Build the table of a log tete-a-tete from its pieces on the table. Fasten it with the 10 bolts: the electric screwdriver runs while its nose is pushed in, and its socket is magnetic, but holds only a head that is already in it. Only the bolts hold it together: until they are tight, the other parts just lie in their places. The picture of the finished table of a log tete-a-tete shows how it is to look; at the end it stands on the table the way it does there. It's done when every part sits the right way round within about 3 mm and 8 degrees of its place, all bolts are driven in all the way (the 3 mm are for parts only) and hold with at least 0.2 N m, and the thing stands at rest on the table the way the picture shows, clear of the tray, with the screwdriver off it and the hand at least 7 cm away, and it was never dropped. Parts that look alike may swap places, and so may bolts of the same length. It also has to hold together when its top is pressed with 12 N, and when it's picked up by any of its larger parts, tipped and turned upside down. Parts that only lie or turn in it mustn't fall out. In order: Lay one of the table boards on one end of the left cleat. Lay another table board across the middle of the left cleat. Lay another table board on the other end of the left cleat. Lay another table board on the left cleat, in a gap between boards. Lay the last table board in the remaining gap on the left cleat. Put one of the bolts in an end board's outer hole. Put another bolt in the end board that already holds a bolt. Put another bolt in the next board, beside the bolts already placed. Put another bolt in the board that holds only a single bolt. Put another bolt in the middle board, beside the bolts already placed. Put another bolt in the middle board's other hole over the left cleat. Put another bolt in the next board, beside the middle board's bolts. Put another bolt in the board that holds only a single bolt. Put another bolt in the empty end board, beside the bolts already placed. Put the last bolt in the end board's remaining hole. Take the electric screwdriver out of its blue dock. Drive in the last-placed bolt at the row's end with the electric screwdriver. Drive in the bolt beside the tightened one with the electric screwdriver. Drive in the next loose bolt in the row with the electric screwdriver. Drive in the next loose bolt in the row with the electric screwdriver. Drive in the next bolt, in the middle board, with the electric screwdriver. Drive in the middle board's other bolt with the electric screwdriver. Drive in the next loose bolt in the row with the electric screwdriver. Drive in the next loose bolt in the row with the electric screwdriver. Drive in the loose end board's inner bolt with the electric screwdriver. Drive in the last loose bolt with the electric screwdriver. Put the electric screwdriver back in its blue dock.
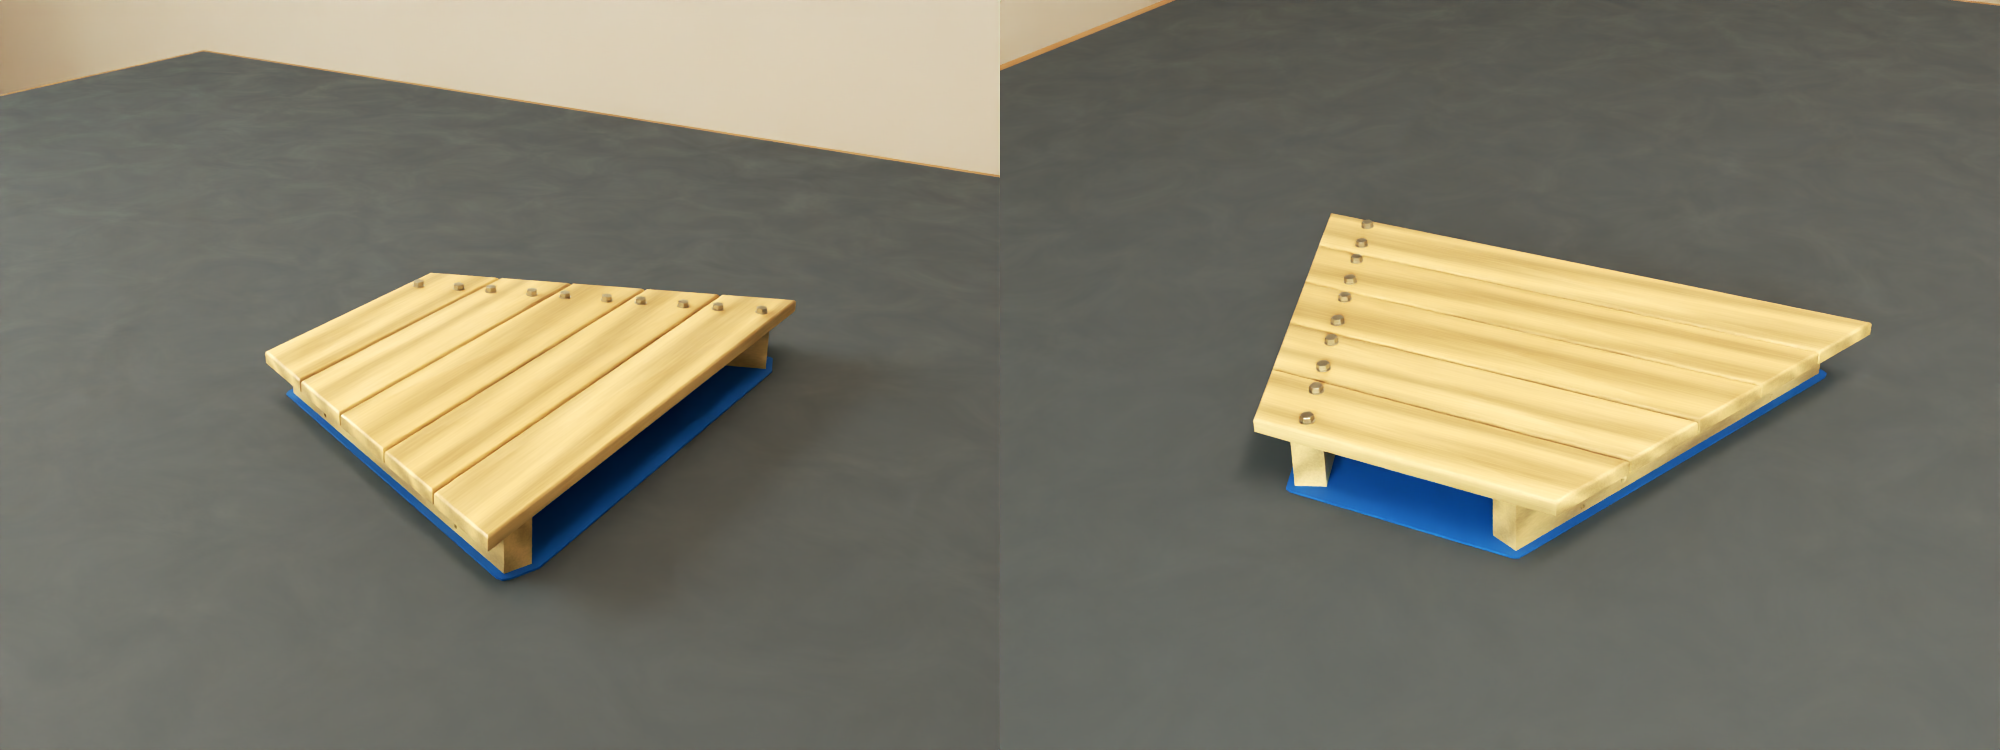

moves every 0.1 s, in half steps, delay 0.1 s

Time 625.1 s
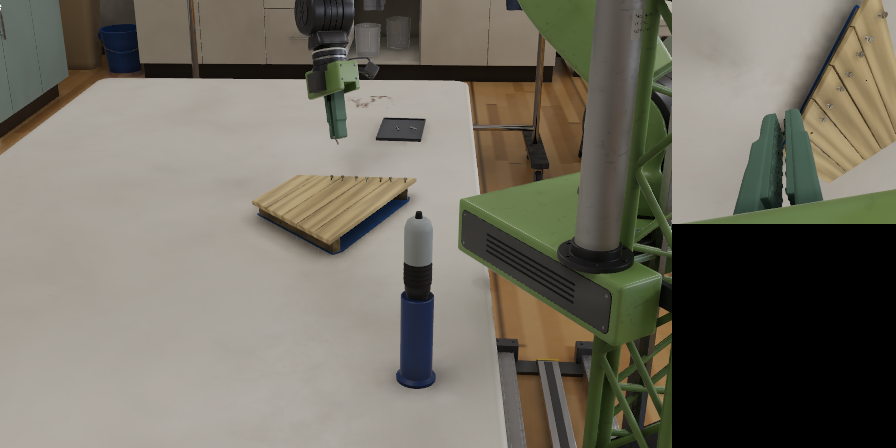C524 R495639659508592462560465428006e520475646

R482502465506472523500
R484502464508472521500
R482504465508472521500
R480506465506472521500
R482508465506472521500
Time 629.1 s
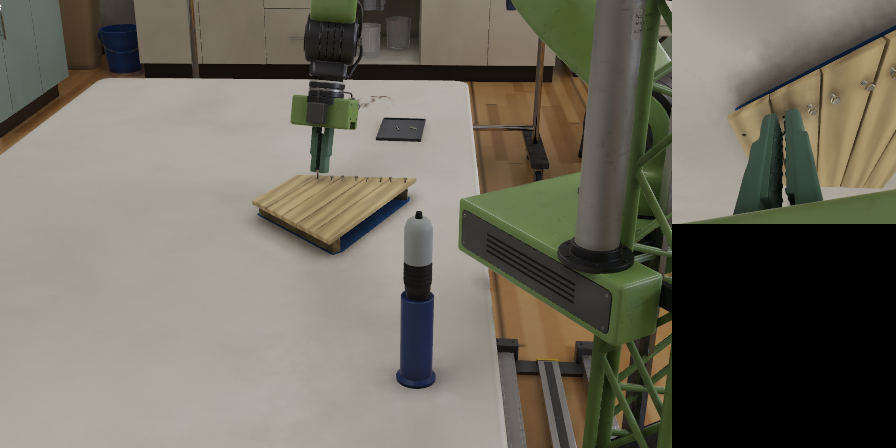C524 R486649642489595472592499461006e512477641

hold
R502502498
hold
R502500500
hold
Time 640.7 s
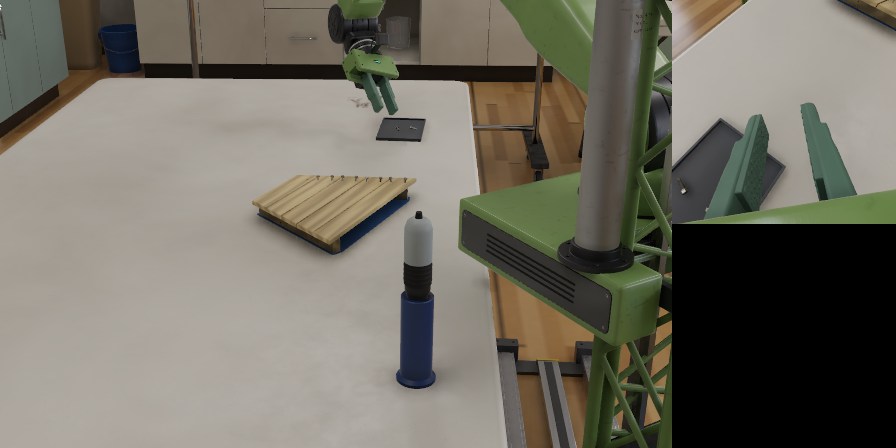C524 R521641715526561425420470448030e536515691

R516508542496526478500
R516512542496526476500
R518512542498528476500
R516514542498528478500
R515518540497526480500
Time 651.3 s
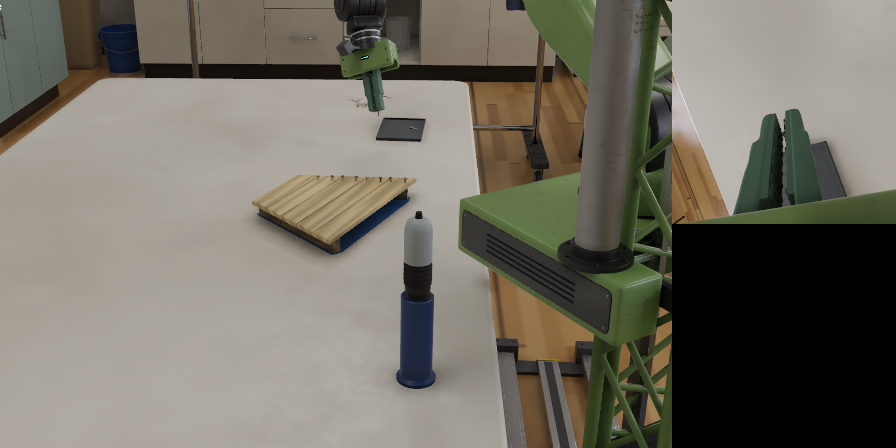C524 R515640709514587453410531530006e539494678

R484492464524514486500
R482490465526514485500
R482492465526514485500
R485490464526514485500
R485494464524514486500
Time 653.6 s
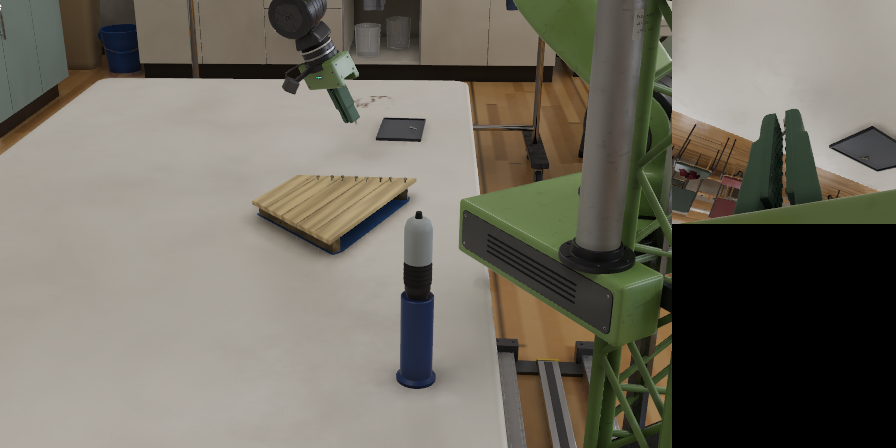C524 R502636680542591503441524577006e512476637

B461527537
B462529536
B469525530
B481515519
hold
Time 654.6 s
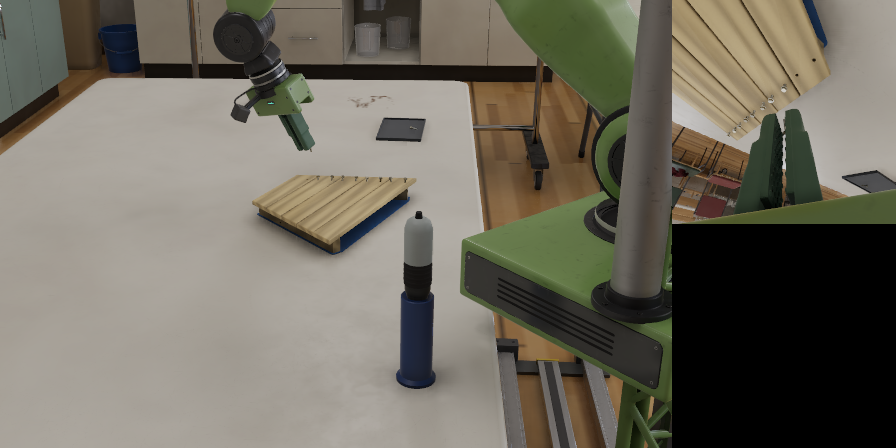C524 R483636643541591509432524569006e499476604

hold
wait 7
R498502500502502502500
R498504500505504505500
R496508499506506509500
R496510499508506513500
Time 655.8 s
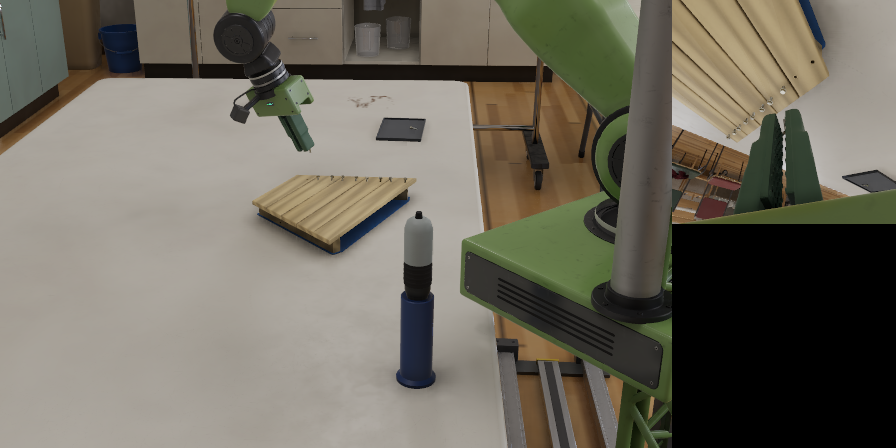C524 R483637642540591510432522570006e499476604

R494512501511508516500
R494512501511510516500
R494514503511510516500
R494518501511508514500
R496520501510506512500
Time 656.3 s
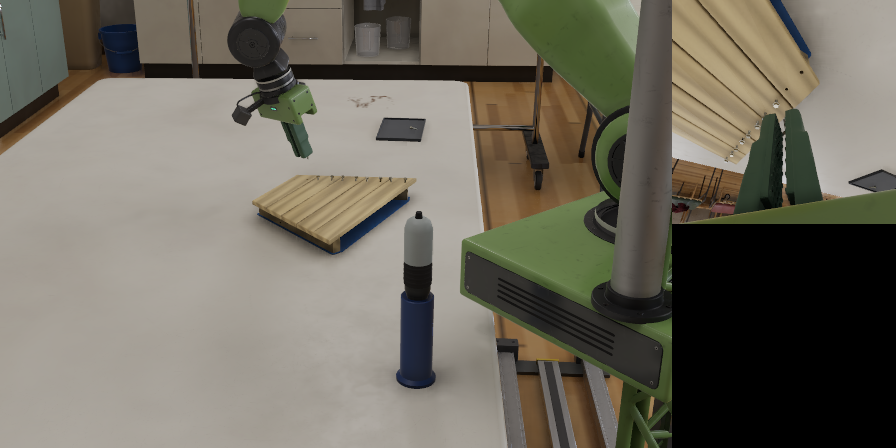C524 R481640643527595517437505577006e501475603

R498520500508506509500
R498516500503504506500
R498510500
hold
hold
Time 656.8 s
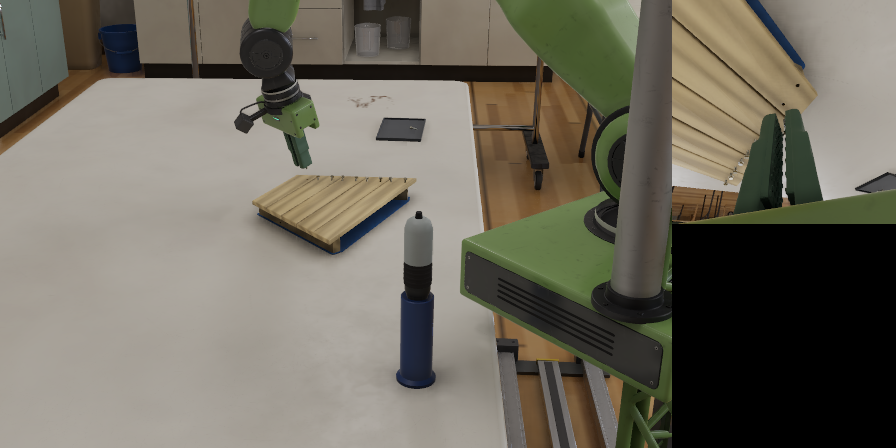C524 R481644643523595520439498580006e500476604

hold
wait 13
R500508502
R502518502
R502522502
R500518500
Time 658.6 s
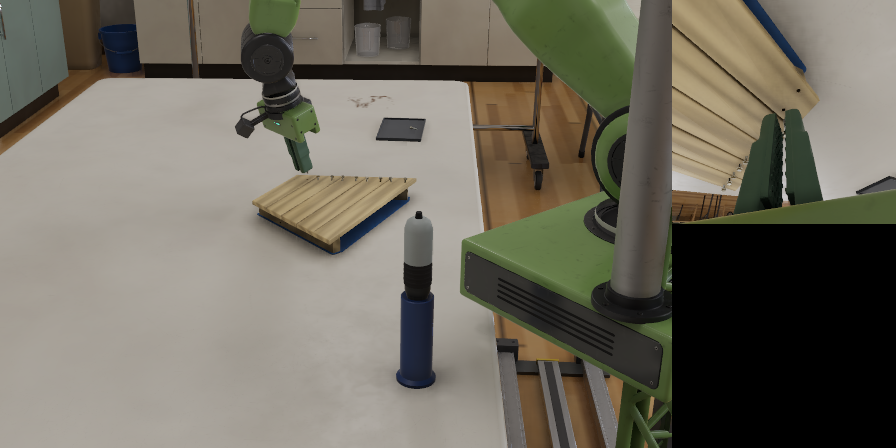C524 R481647643523595520439498579006e499478605

R498512500
R498510500
hold
R500502498
hold
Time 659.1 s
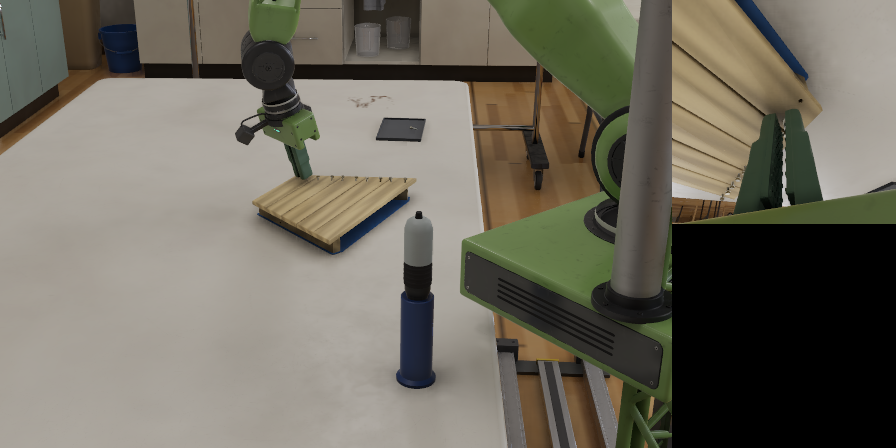C524 R481649643523595520439498579006e497480607

hold
R502500502
hold
R500500502
R498500502502500500500
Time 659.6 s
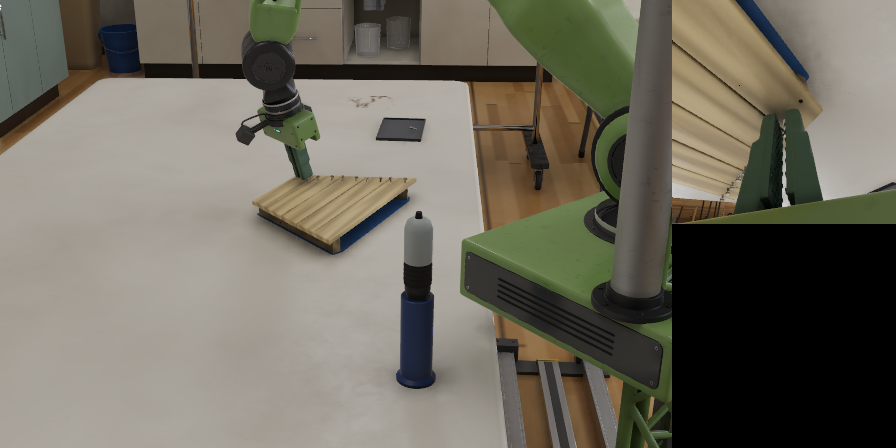C524 R481649643523595520439498579006e497480607

hold
R500502500
hold
hold
hold
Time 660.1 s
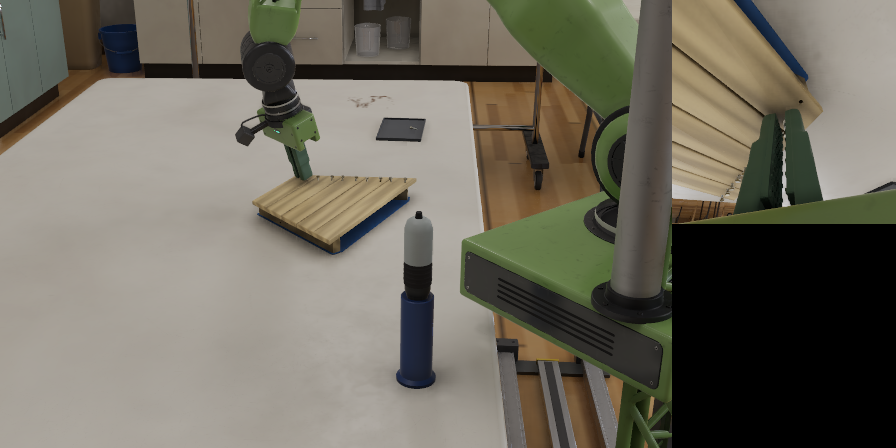C524 R481650643523595520439497579006e497480607

hold
hold
hold
hold
hold
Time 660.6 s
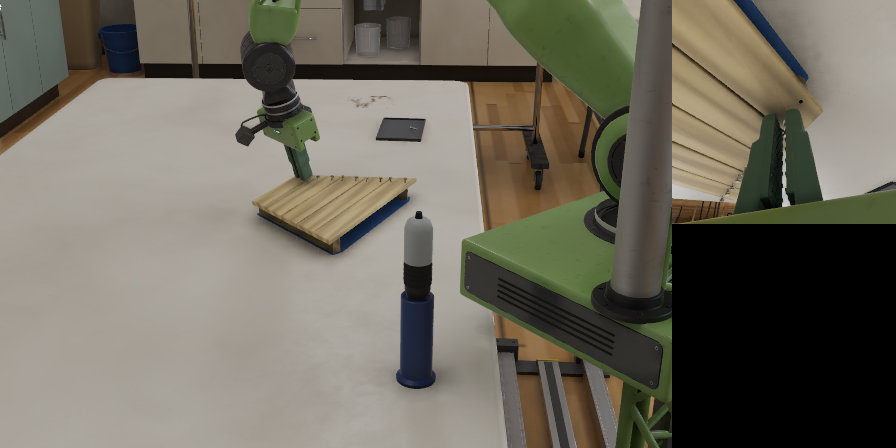C524 R481650643523595520439497579006e497480607

hold
hold
hold
hold
hold
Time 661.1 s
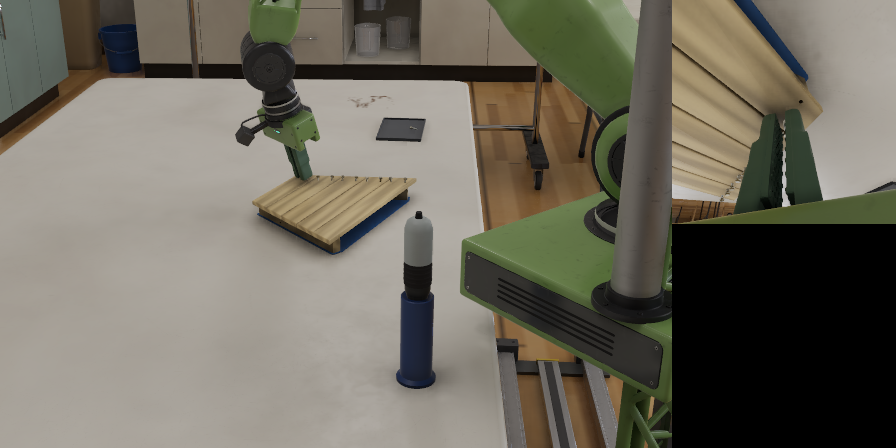C524 R481650643523595520439497579006e497480607

hold
hold
hold
hold
hold
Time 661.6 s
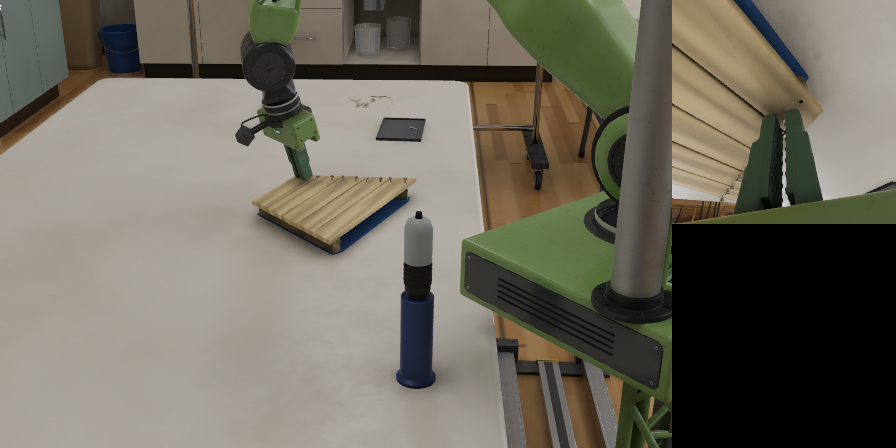C524 R481650643523595520439497579006e497480607

hold
hold
hold
hold
hold
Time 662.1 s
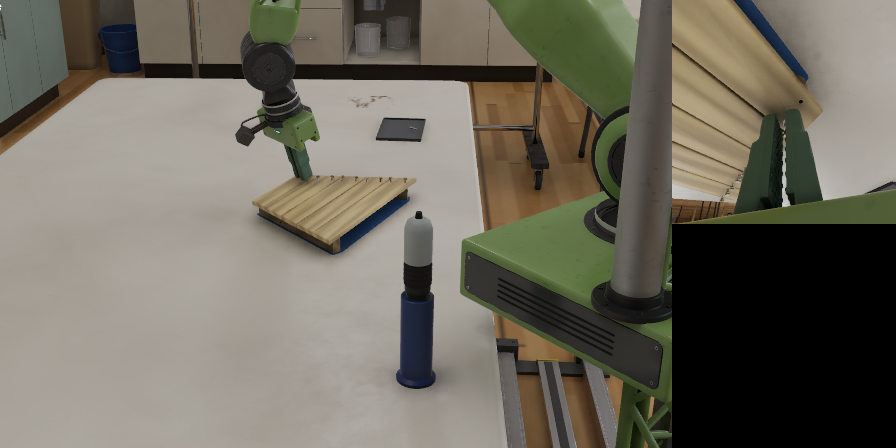C524 R481650643523595520439497579006e497480607

hold
hold
hold
hold
hold
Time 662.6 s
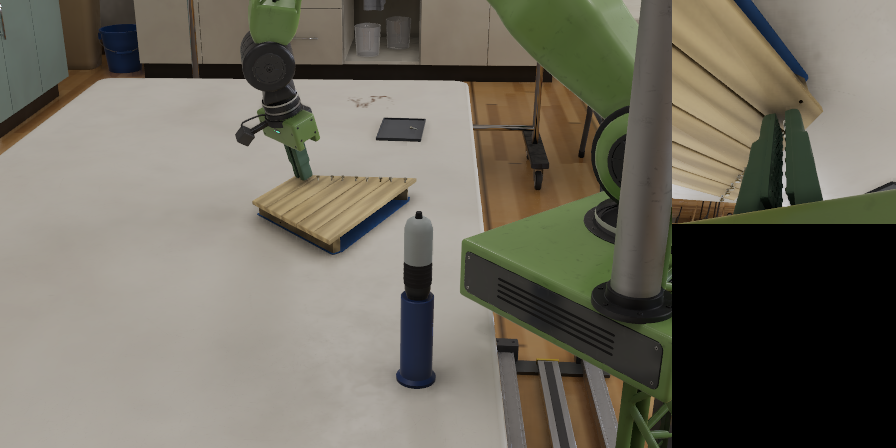C524 R481650643523595520439497579006e497480607

hold
R500500500500500500514
R500500500500500500505
hold
R502496500
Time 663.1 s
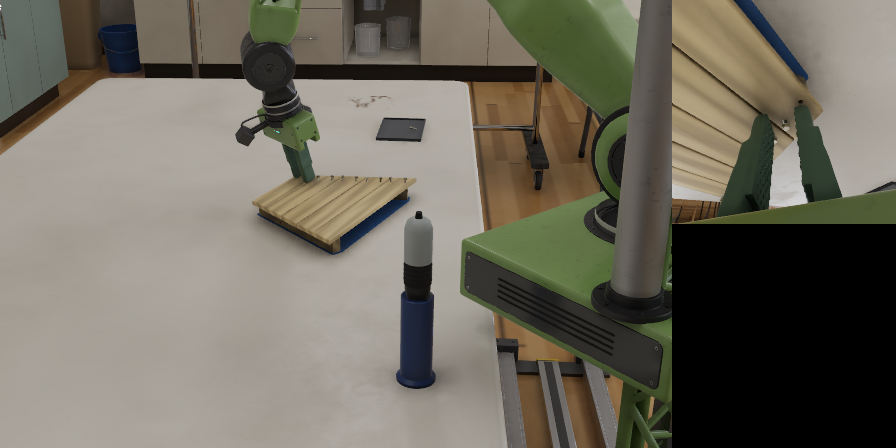C524 R481650643523595520439497579012e497480607

R502488500
R503480504498498500500
R504474509494494499500
R509474519490490500500
R515476526486486499500
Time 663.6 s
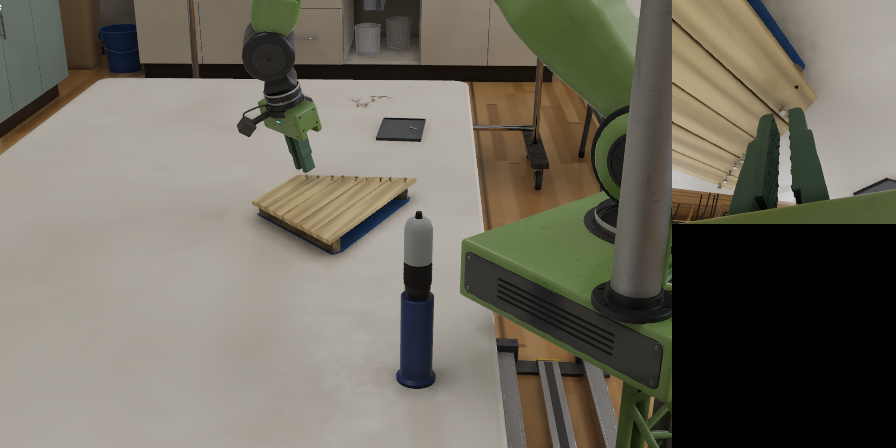C524 R482645644522596518437500578011e499478606

R520482533484482499500
R523488539481478497500
R526490542479476498500
R526492544477476498500
R526494544477476498500
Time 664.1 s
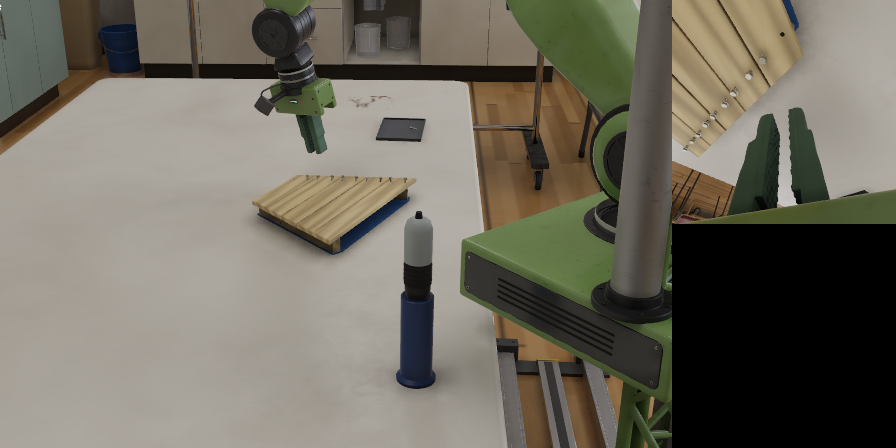C524 R488641655522597504423515562011e510476616

R526494546477474496519
R529494548477474496500
R531494549475474496500
R533496551475472496500
R531496551475472496500
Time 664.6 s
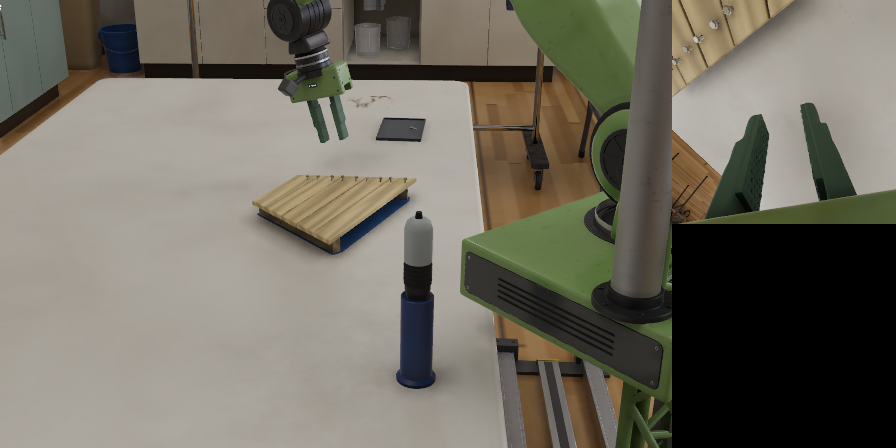C524 R496640668526596489411528536030e517481628

R533496551475472496500
R533496551475472496500
R535498549475474496500
R533500549475474496500
R533502551475472496500
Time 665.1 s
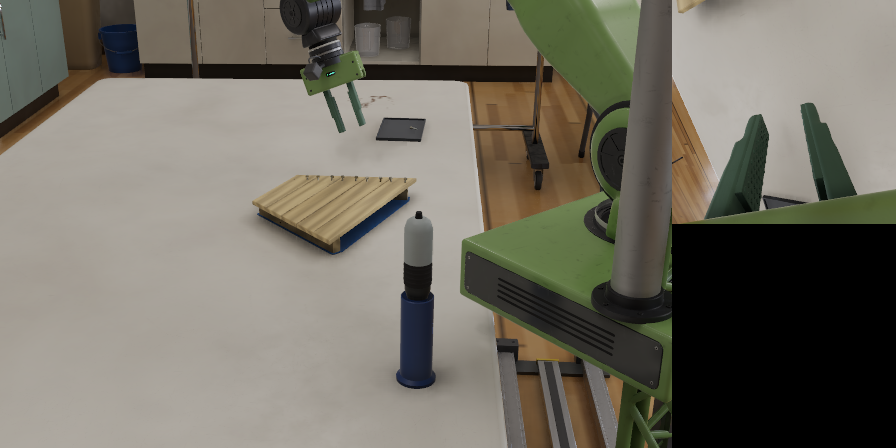C524 R504639680532591475407535509030e521487638

R533502549475472496500
R533502549475472496500
R533502549477472496500
R533502551477472496500
R535502551475474496500
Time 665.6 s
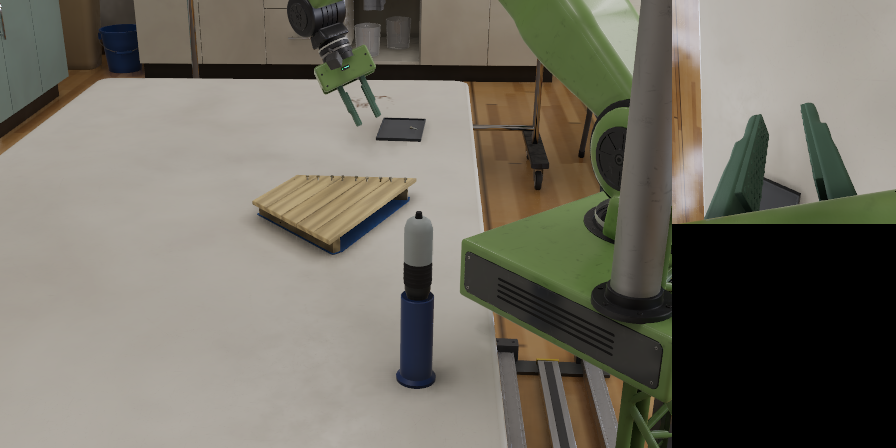C524 R512639693543583465410536477030e524498649

R536502553475474496500
R536504555475472496500
R536504555475472496500
R536508555475472496500
R536508555477472496500
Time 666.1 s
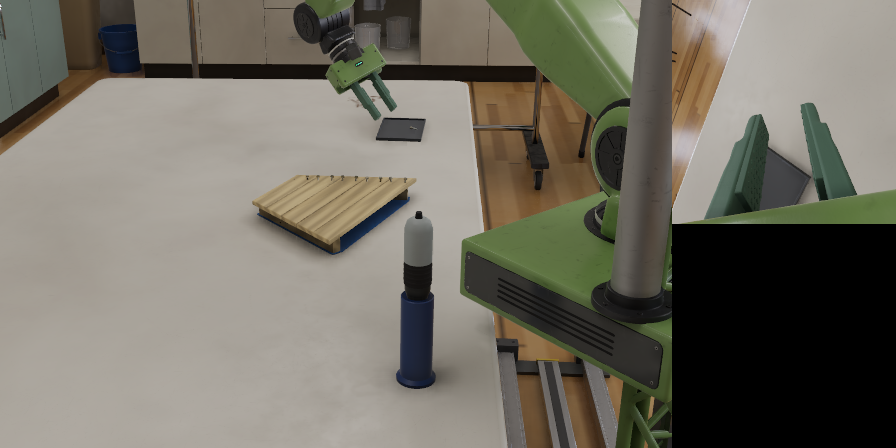C524 R522640707554573459420530447030e526511660

R538506554477472496500
R536508555475472494500
R534510555475472494500
R532514555477472496500
R534512557477472496500
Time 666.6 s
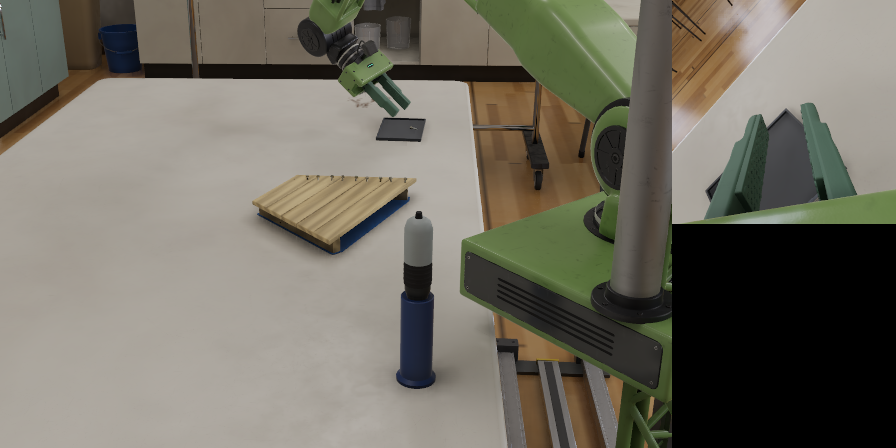C524 R532642723568560459440515422030e527529670

R532514555477474496500
R527522550477474496500
R521526539483478497500
R515532528489486498500
R511530514494492499500
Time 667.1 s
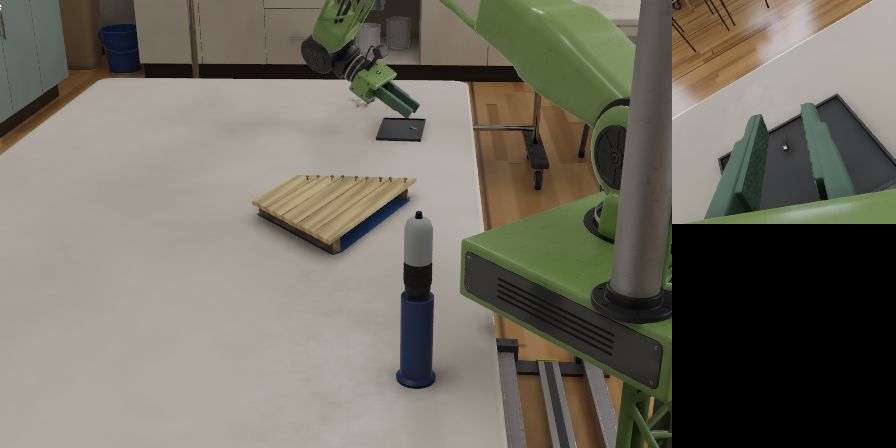C524 R539648735577552463456502410030e528544676

R503524508
R500514502
R500508500
hold
hold
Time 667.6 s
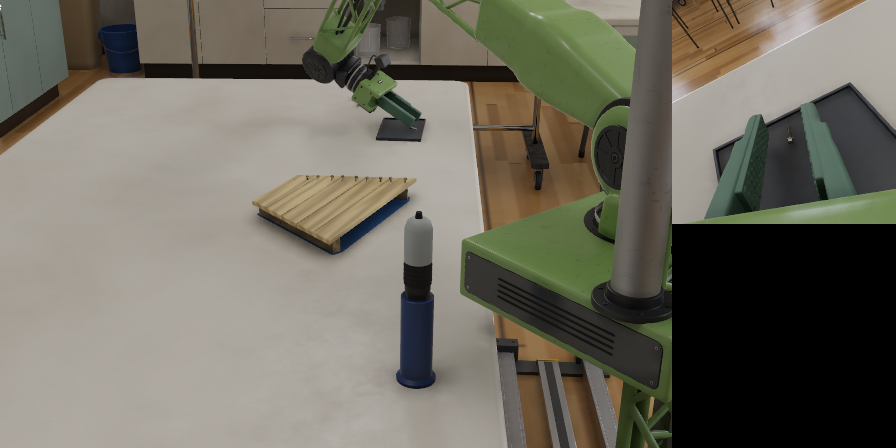C524 R539652736578551464458501409030e528547677

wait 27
R500500500500500500482
hold
hold
hold
R500502500
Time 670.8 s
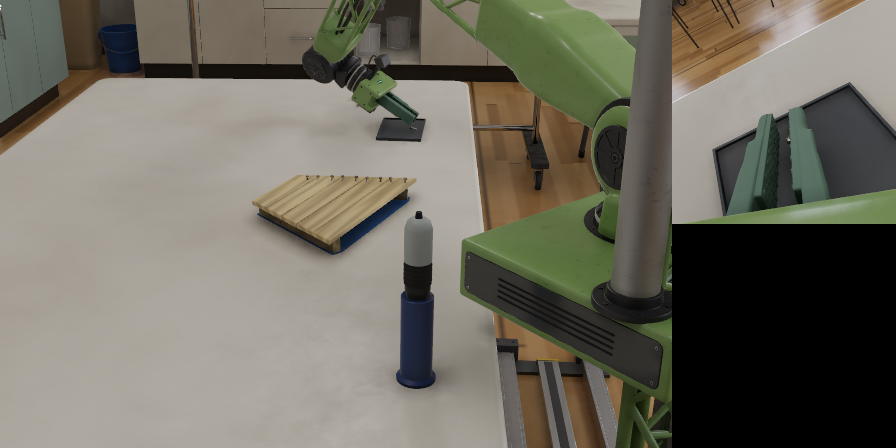C524 R539652736578551464458501409011e528547677

R500508500
R498514500
R498514502
R500510502
R500506500
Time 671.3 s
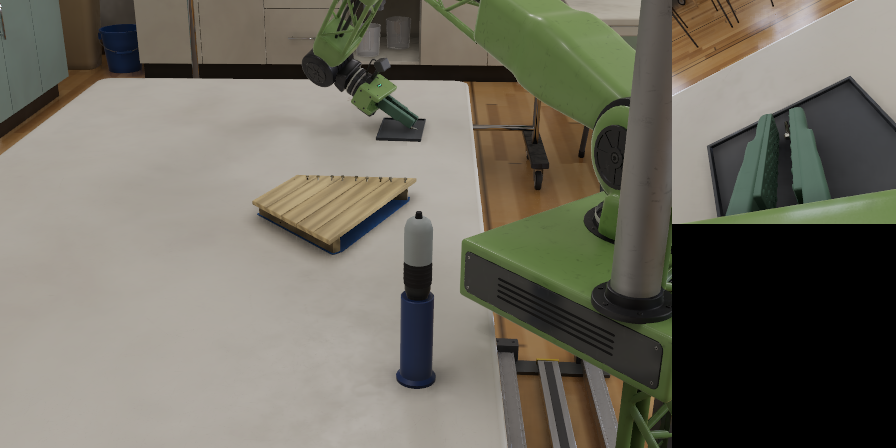C524 R539654736578551464458501409012e527549678

R500504500
hold
R500502500500500500488
hold
hold
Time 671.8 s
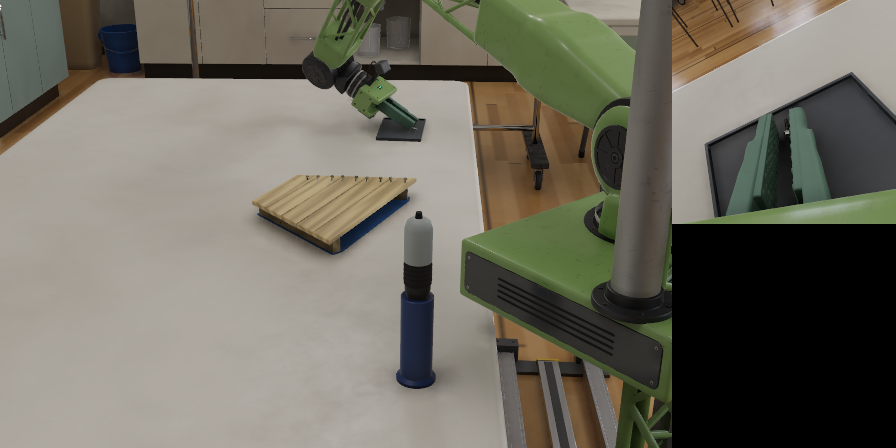C524 R539655736578551464458501409007e527550678

hold
hold
hold
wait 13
R500496500
R500490498
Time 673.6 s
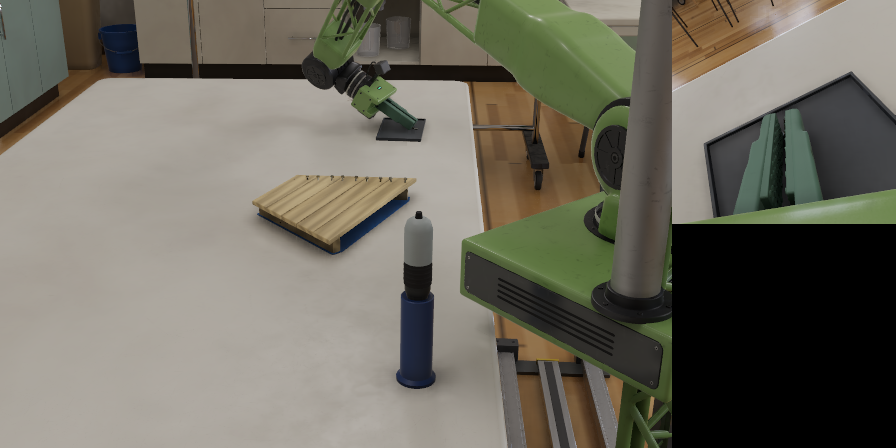C524 R539655736578551464458501409006e527550678

R499482494500498502500
R491472483501498506500
R478464469502498514500
R465464449506496521500
R458466434509496527500
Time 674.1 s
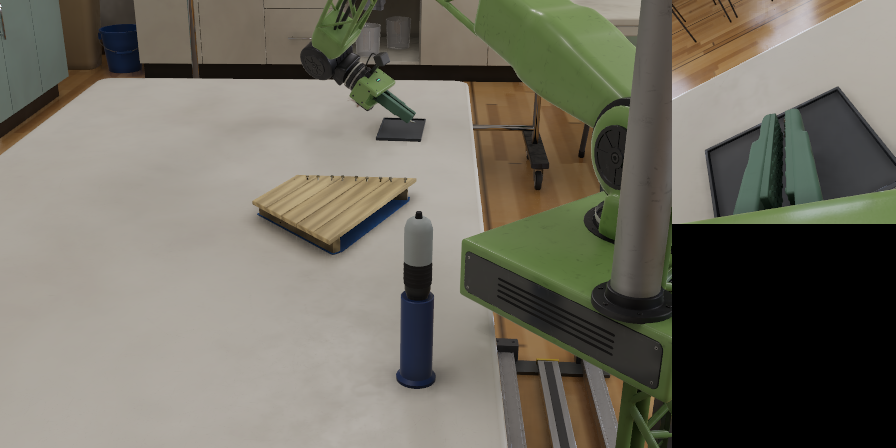C524 R537650733576555466459500409006e527540675

R454474425510496531500
R450480422508494533500
R443484419508494533500
R443484419508496533500
R443486421508496535500
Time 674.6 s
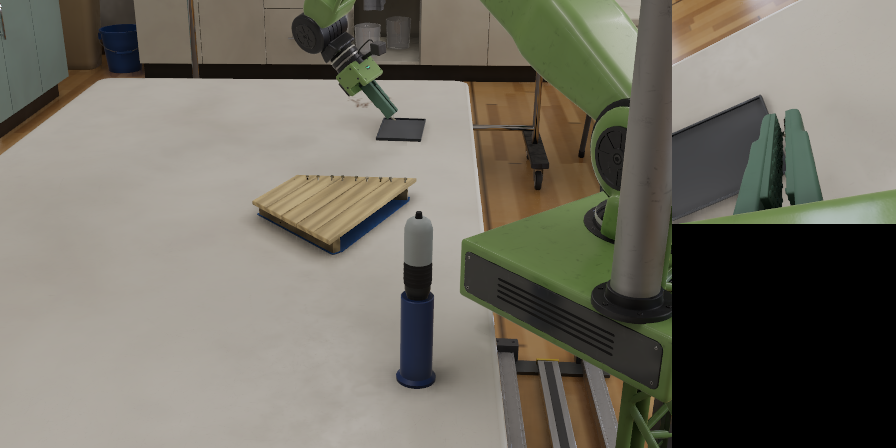C524 R524643713561576475465497406006e524512659

R445486420508494535500
R445488420510494533500
R446492422510494533500
R444494423508494533500
R442494423508494533500
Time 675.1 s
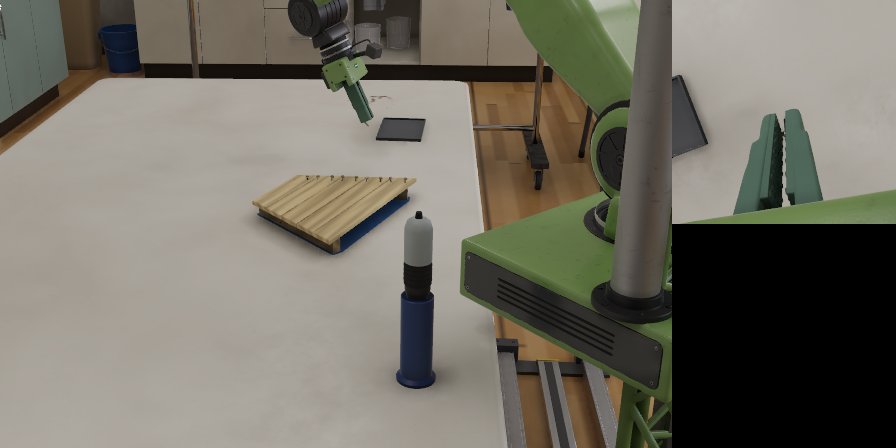C524 R508640690534593486472496404006e524487639

R442494423508494533500
R442496423508494535500
R442498423508494535500
R446502426508494533500
R451502429507494529500
